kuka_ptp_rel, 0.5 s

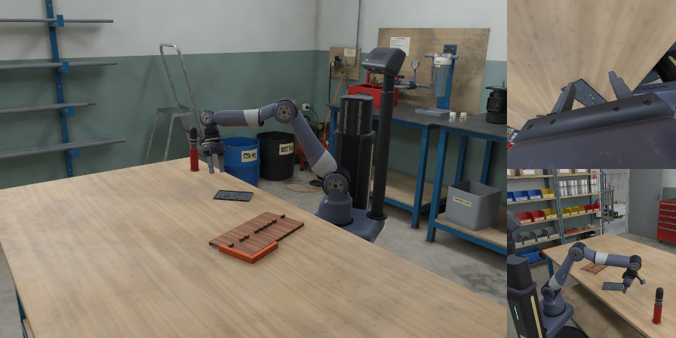R joints 75 42 52 15 99 17, 249 -474 72, 20 28 -94, -98 6 -19, 64. Torso joints 247. Base. Camera 1806 550 660, -84 -46 -30, -48 88 0

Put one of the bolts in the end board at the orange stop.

PTP_REL {A1 0.13, A2 -0.48, A3 11.42, A4 20.51, A5 4.81, A6 25.15}
GRIP(11.7)
